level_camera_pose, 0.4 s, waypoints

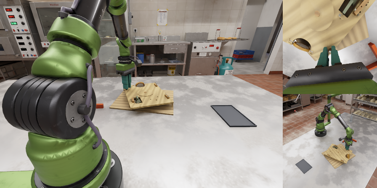R -79 255 645, 0 100 0, -51 0 -86, 14. Camera 314, -1 43 90, 100 1 0
R480564411500600500449500414014

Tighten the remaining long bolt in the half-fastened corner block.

R480564412500600500509500400017
